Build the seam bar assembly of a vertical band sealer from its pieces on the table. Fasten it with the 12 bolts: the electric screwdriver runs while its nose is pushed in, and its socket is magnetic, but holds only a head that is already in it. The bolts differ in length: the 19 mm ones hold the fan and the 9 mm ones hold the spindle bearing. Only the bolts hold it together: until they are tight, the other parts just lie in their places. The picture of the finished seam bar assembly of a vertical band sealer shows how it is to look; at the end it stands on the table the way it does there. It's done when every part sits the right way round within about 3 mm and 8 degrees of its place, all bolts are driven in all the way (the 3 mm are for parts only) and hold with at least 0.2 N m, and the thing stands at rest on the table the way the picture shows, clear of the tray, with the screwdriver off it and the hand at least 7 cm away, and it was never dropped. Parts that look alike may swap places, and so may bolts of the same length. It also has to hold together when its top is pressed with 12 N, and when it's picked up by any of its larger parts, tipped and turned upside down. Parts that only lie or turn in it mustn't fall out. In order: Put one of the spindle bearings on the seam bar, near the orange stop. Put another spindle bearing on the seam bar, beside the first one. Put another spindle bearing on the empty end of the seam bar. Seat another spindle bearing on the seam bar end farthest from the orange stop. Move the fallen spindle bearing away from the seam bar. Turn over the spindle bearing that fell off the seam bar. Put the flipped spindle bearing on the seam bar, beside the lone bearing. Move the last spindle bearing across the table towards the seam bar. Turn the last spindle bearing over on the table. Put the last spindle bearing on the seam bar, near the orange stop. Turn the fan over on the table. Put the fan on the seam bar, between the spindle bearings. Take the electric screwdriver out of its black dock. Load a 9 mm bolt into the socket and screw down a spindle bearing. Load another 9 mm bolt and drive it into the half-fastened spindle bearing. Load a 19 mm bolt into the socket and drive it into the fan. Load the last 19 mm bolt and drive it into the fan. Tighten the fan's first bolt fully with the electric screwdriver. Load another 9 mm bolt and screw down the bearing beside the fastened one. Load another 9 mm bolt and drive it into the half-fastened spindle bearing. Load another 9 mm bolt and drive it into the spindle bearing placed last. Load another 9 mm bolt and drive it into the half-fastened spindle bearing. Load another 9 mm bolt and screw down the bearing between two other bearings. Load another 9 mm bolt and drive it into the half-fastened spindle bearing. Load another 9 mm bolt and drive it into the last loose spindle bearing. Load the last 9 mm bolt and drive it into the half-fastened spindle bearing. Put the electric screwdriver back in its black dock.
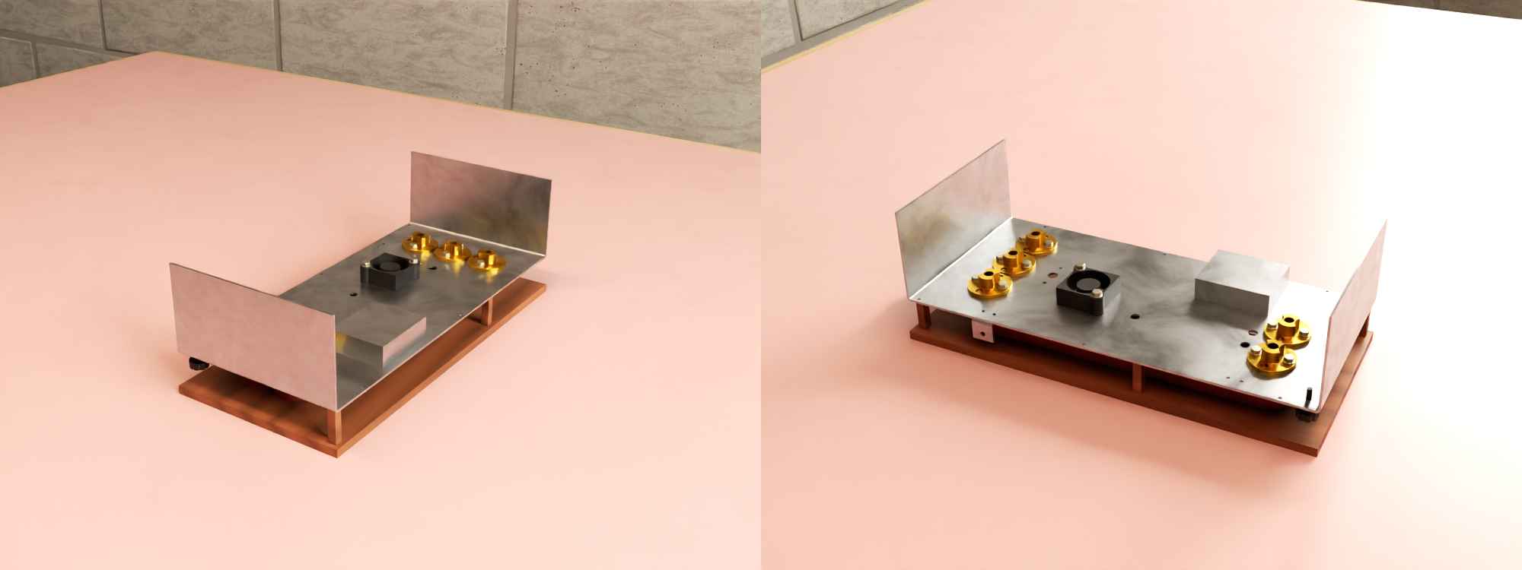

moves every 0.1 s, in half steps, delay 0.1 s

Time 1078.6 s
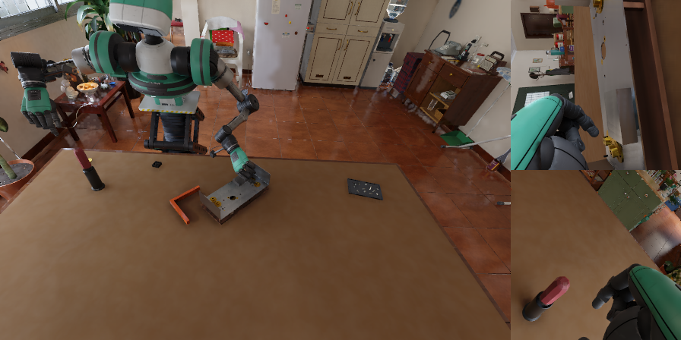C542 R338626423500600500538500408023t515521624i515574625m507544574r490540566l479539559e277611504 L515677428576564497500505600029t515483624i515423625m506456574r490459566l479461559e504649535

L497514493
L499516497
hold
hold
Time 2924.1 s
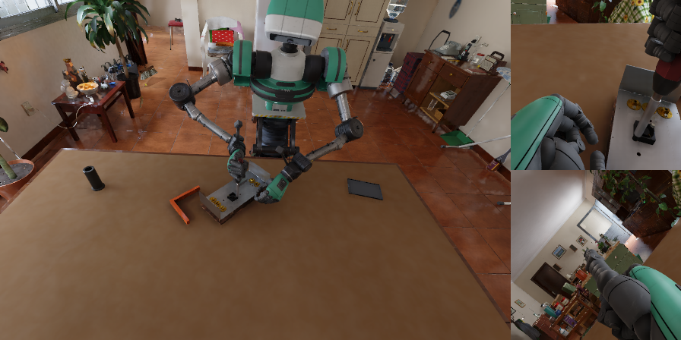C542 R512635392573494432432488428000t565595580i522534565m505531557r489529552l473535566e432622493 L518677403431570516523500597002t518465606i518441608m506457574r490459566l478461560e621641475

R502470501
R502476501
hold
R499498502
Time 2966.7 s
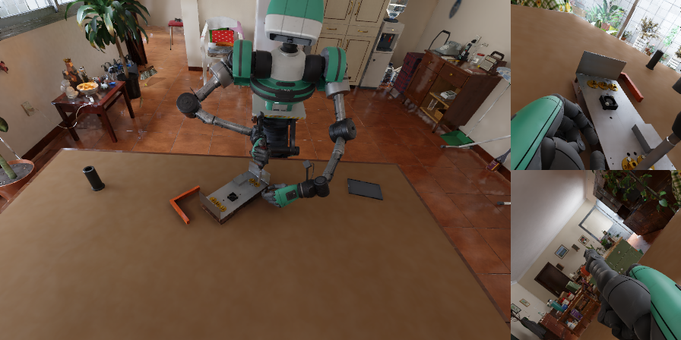C542 R534636415573492432432488428000t565595580i521534565m505531557r489529552l473535566e439631491 L528677410437550560569500572002t518465606i518441608m506457574r490459566l478461560e612640472

hold
R499504502
hold
R500506500
R501508498
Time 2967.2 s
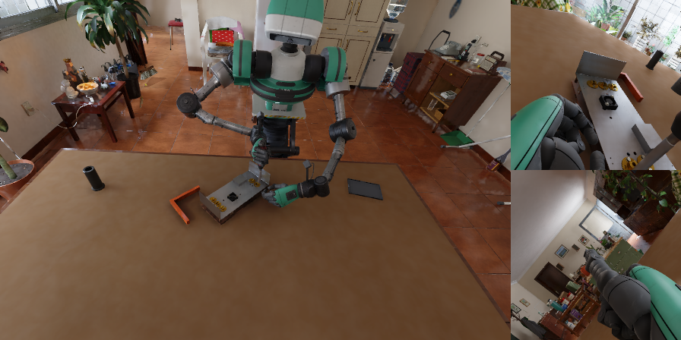C542 R534637415573492432432488428000t565595580i521534565m505531557r489529552l473535566e439631491 L529677410437550560569500572002t518465606i518441608m506457574r490459566l478461560e612640472

R501510498
R501512498
R501512498
R501516498
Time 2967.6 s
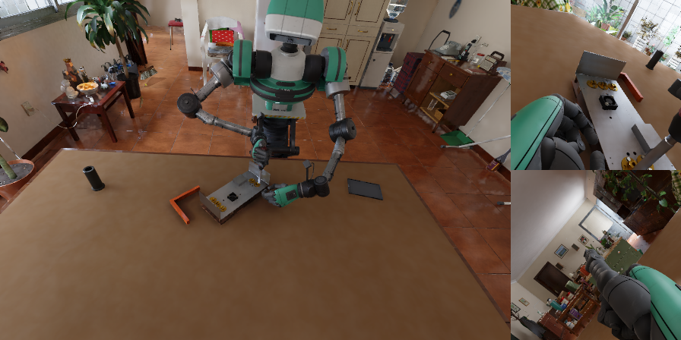C542 R534638414573492432432488428000t565595580i522534565m505531557r489529552l473535566e440632491 L529677410437550560569500572002t518465606i518441608m506457574r490459566l478461560e612640472

R500518500
hold
hold
hold
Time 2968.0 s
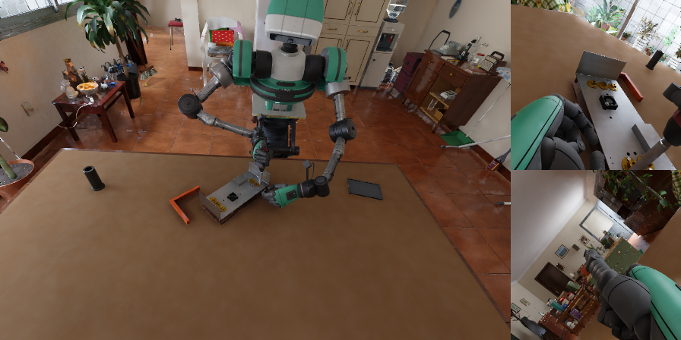C542 R535639414573492432432488428000t565595580i522534565m505531557r489529552l473535567e440633490 L529677410437550560569500572002t518465606i518441608m506457574r490459566l478461560e612640472

hold
hold
hold
hold
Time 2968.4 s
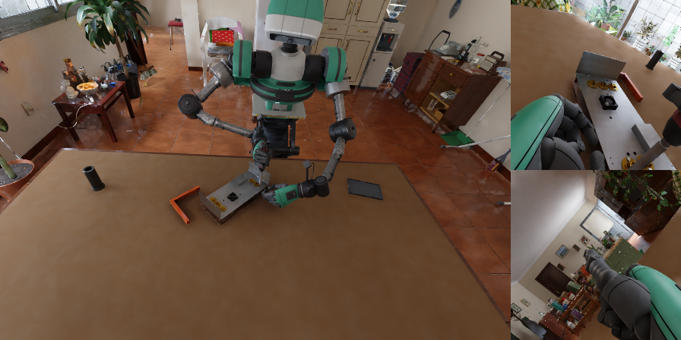C542 R535639414573491432432488428000t565595580i522534565m505531557r489529552l473535567e440633490 L529677410437550560569500572002t518465606i518441608m506457574r490459566l478461560e612640472

hold
hold
hold
hold
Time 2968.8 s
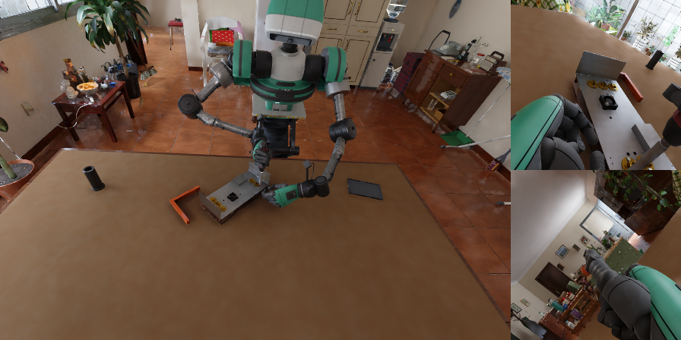C542 R535639414573492432432488428000t565595580i522534565m505531557r489529552l473535567e440633490 L529677410437550560569500572002t518465606i518441608m506457574r490459566l478461560e612640472

hold
R497510501
hold
hold
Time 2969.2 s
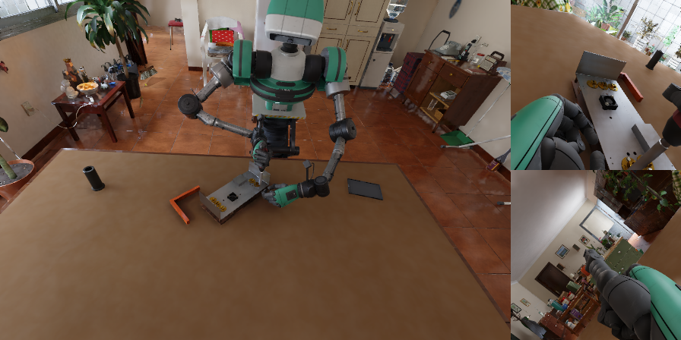C542 R535639414573492432432488428000t566594580i522534565m505531557r489529552l473535567e440633490 L529677410437550560569500572002t518465606i518441608m506457574r490459566l478461560e612640472

hold
hold
hold
hold
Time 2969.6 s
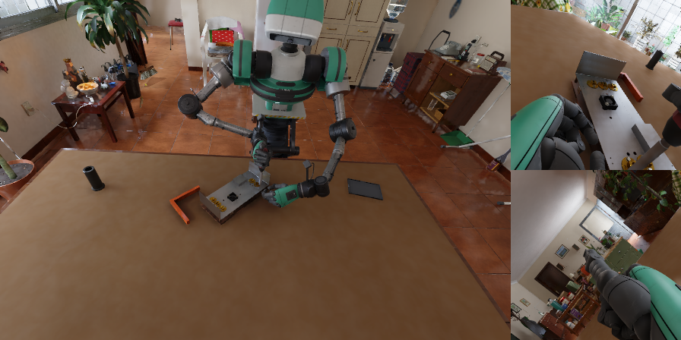C542 R535639414573492432432488428000t566594580i522534565m505531557r489529552l473535567e440633490 L529677410437550560569500572002t518465606i518441608m506457574r490459566l478461560e612640472

hold
hold
hold
hold
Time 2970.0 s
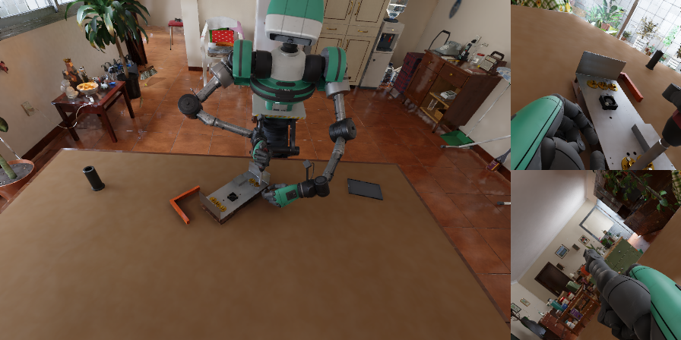C542 R535639414573492432432488428000t566594580i522534565m505531557r489529552l473535567e440633490 L529677410437550560569500572002t518465606i518441608m506457574r490459566l478461560e612640472

hold
hold
hold
hold
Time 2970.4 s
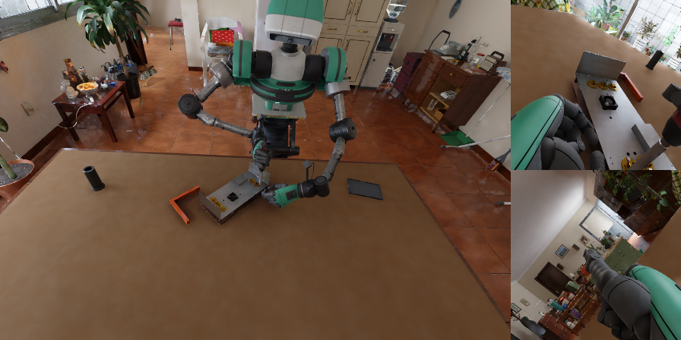C542 R535639414573492432432488428000t566594580i522534565m505531557r489529552l473535567e440633490 L529677410437550560569500572002t518465606i518441608m506457574r490459566l478461560e612640472

hold
R497510501
hold
hold
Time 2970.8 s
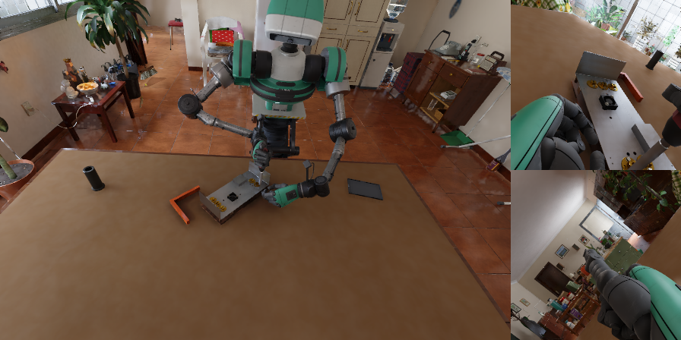C542 R535639414573492432432488428000t566594580i522534565m505531557r489529552l473535567e440633490 L529677410437550560569500572002t518465606i518441608m506457574r490459566l478461560e612640472

hold
hold
R498510503
R496510502
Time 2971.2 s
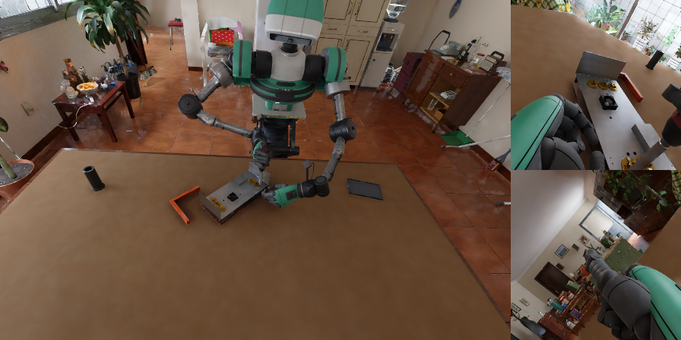C542 R535639414573492432432488428000t566594580i522534565m505531557r489529552l473535567e440633490 L529677410437550560569500572002t518465606i518441608m506457574r490459566l478461560e612640472

hold
hold
hold
hold
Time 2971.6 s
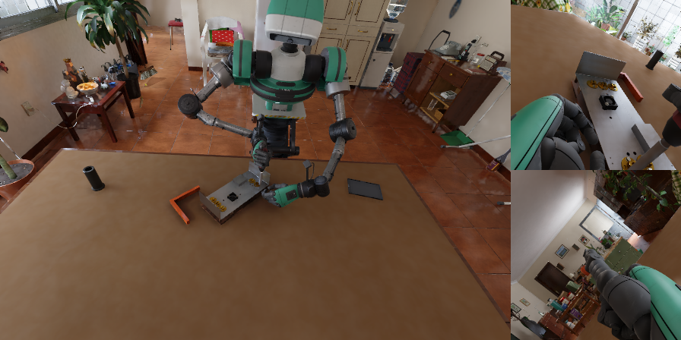C542 R535639414573492432432488428000t566594580i522534565m505531557r489529552l473535567e440633491 L529677410437550560569500572002t518465606i518441608m506457574r490459566l478461560e612640472

hold
hold
hold
hold
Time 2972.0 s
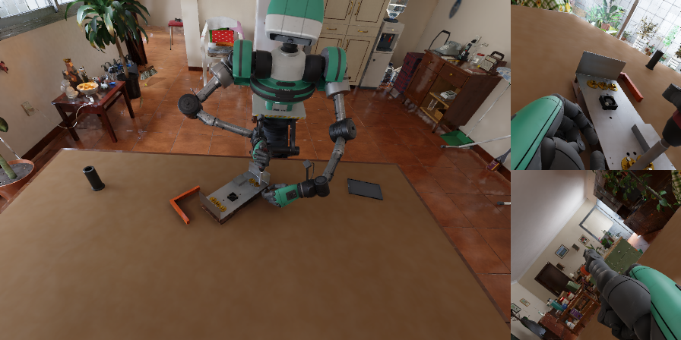C542 R535639414573492432432488428000t566594580i522534565m505531557r489529552l473535567e440633491 L529677410437550560569500572002t518465606i518441608m506457574r490459566l478461560e612640472

hold
hold
hold
R498512499
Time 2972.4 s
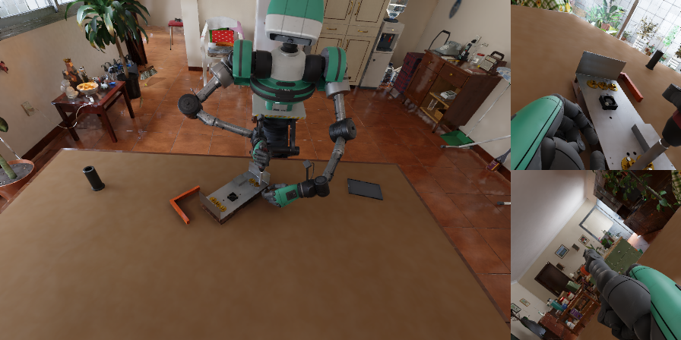C542 R535639414573492432432488428000t566594580i522534565m505531557r489529552l473535567e440633491 L529677410437550560569500572002t518465606i518441608m506457574r490459566l478461560e612640472

R500510500
hold
R498510503
R496510502
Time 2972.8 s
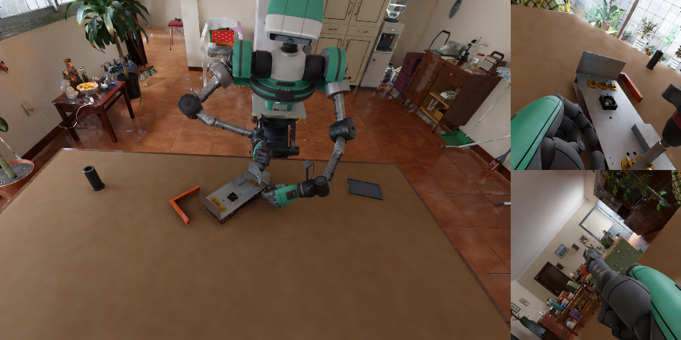C542 R535639414573492432432488428000t566594580i522534565m505531557r489529552l473535567e441633490 L529677410437550560569500572002t518465606i518441608m506457574r490459566l478461560e612640472

R494510501
hold
R496510499
R496510499
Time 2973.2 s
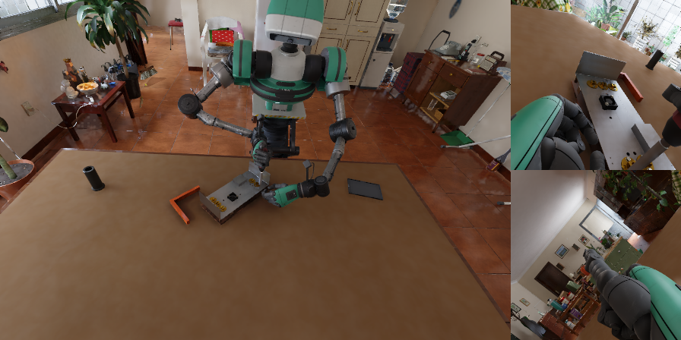C542 R535639414573492432432488428000t566594580i522534565m505531557r489529552l473535567e440633491 L529677410437550560569500572002t518465606i518441608m506457574r490459566l478461560e612640472

hold
hold
hold
hold
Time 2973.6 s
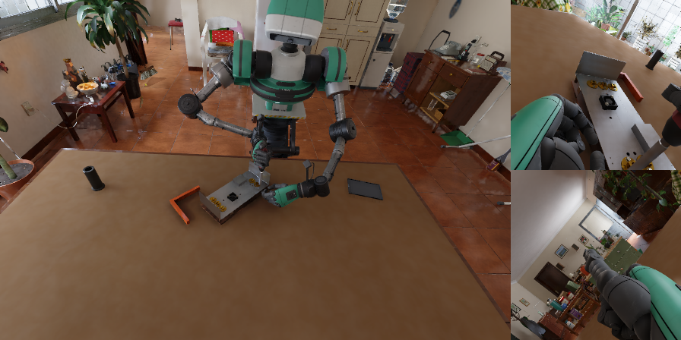C542 R535639414573492432432488428000t566594580i522534565m505531557r489529552l473535567e440633491 L529677410437550560569500572002t518465606i518441608m506457574r490459566l478461560e612640472

hold
R496508502
R496500502
R496492502
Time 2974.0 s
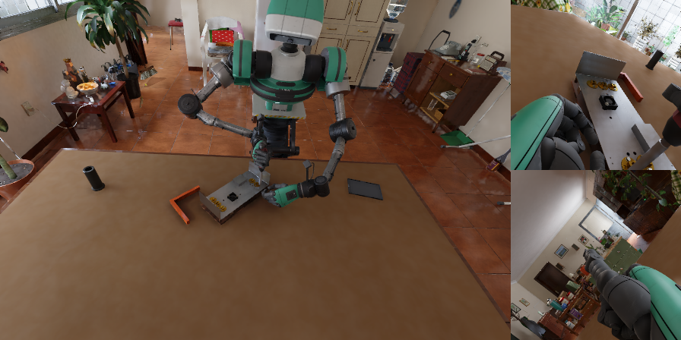C542 R535639414573492432432488428000t566594580i522534565m505531557r489529552l473535567e440633491 L529677410437550560569500572002t518465606i518441608m506457574r490459566l478461560e612640472

R495488504
R495484504
R495474504
R496474502
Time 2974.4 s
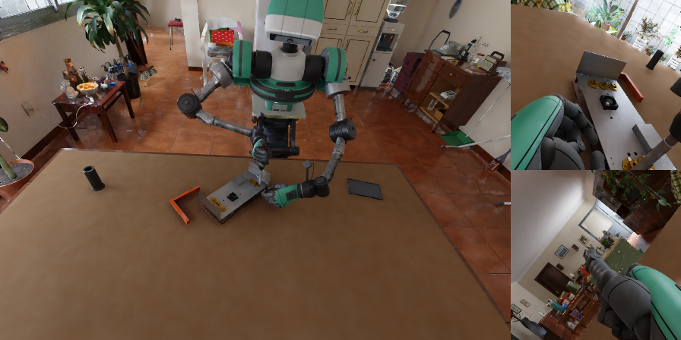C542 R534636414573491432431489428000t566594580i521534565m505531557r489529552l473535567e440632491 L529677410437550560569500572002t518465606i518441608m506457574r490459566l478461560e613640472

R499482502
hold
hold
hold
hold
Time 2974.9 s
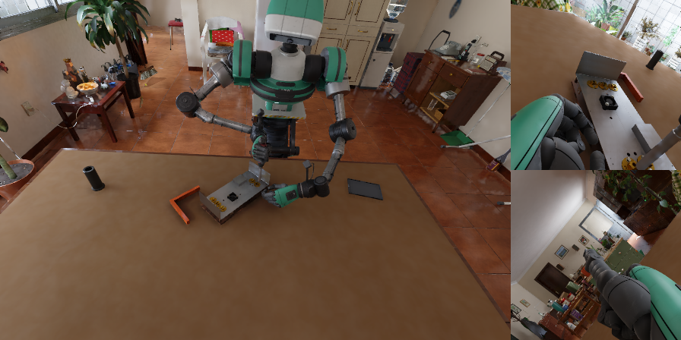C542 R534633415573492432432488428000t566594580i521534565m505531557r489529552l473535567e439631491 L528677410437550560569500572002t518465606i518441608m506457574r490459566l478461560e612640472

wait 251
R499500504
R498500506
hold
R498500503
hold
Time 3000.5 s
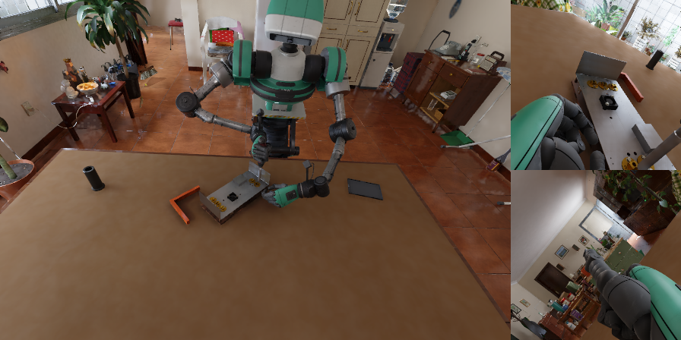C542 R533634415573492432431488428000t566594580i521534565m505531557r489529552l473535567e438631491 L528677410437550560569500572002t518465606i518441608m506457574r490459566l478461560e612640472

hold
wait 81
R501500503
R501504503
R503508502e502498497
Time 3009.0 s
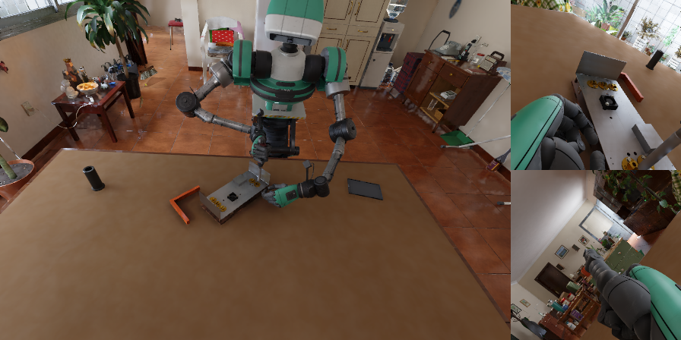C542 R533634416573492432432488428000t566594580i521534565m505531557r489529552l473535567e438631492 L528677410437550560569500572002t518465606i518441608m506457574r490459566l478461560e612640472

R502508501
R500504500
hold
R500502500
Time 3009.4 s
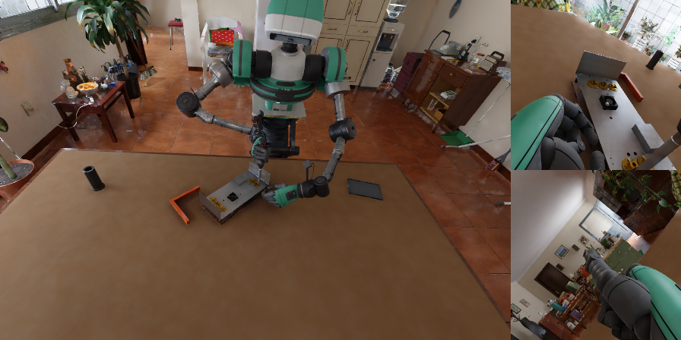C542 R533636416573492432431488428000t566594580i521534565m505531557r489529552l473535567e439631491 L529677410437550560569500572002t518465606i518441608m506457574r490459566l478461560e612640472

R500502500
R500502500
hold
hold
hold
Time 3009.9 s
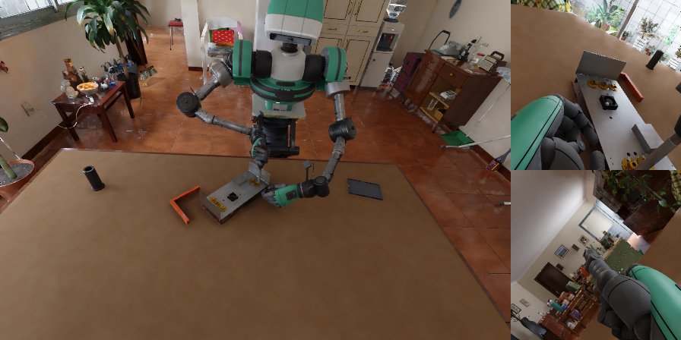C542 R533636416573492432432488428000t566594580i521534565m505531557r489529552l473535567e439631491 L529677410437550560569500572002t518465606i518441608m506457574r490459566l478461560e612640472

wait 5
R500500500
R500502500
R502504501
R502504501
hold
R500506500
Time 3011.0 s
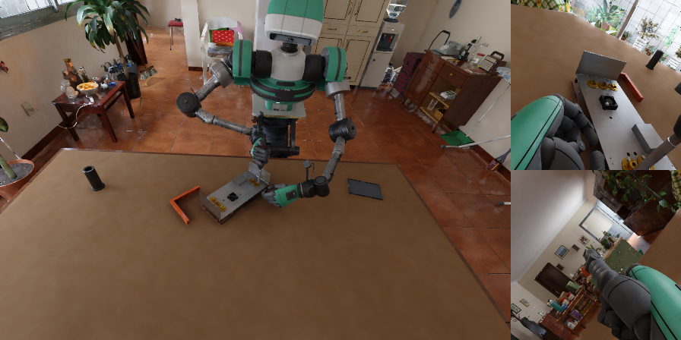C542 R534637416573492432432488428000t566594580i521534565m505531557r489529552l473535567e439631491 L529677410437550560569500572002t518465606i518441608m506457574r490459566l478461560e612640472

R500508500
R501510498
R502508497
R502510497
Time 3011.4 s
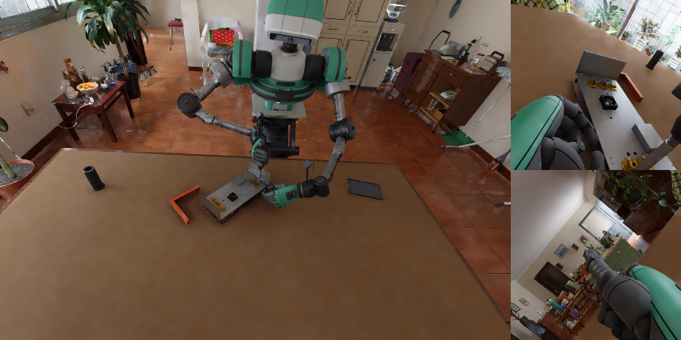C542 R534638415573492432432488428000t566594580i521534565m505531557r489529552l473535567e439631491 L528677410437550560569500572002t518465606i518441608m506457574r490459566l478461560e612640472

R503512499
R501514498
R501512498 L500500500
hold
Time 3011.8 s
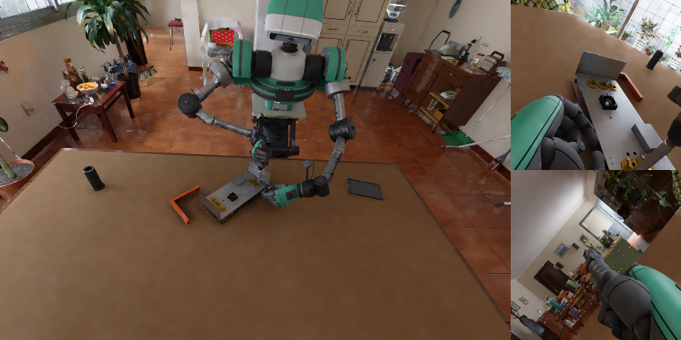C542 R534639415573493432432488428000t566594580i521533565m505531557r489529552l473534566e440632491 L528677410437550560569500572002t518465606i518441608m506457574r490459566l478461560e612640472

hold
hold
hold
hold
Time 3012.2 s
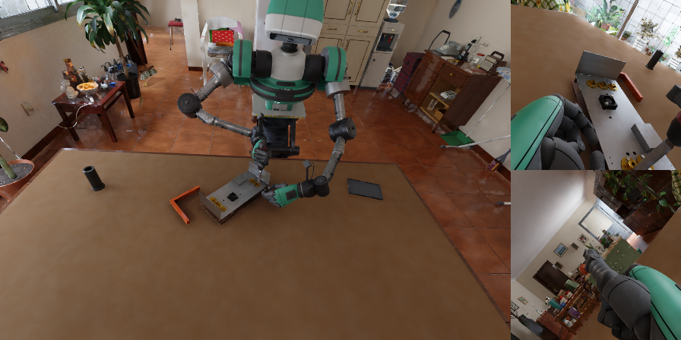C542 R534639415573494432432488428000t566594580i522534565m505531557r489529552l473535566e440632491 L529677410437550560569500572002t518465606i518441608m506457574r490459566l478461560e612640472

hold
hold
hold
hold
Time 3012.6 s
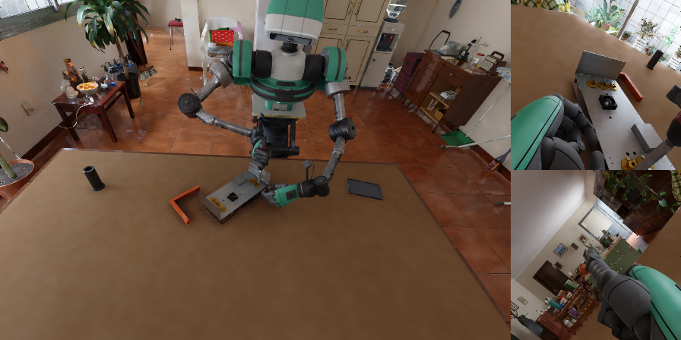C542 R534639415573494432432488428000t566594580i521534565m505531557r489529552l473535566e440632491 L529677410437550560569500572002t518465606i518441608m506457574r490459566l478461560e612640472

hold
hold
R500500500
R497492501
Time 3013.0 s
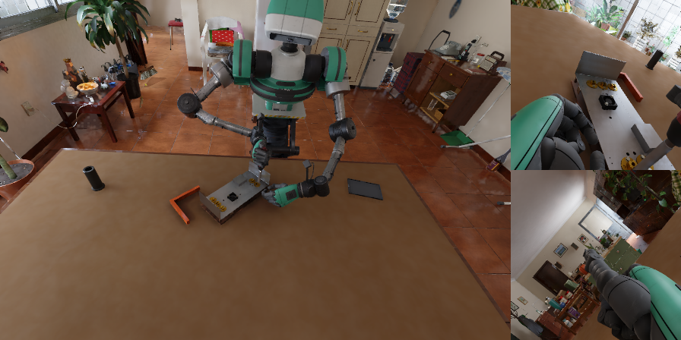C542 R534639415573494432432488428000t566594580i521534565m505531557r489529552l473535566e440632491 L529677410437550560569500572002t518465606i518441608m506457574r490459566l478461560e612640472

R496488502
R496486502
R498478503
R499472502
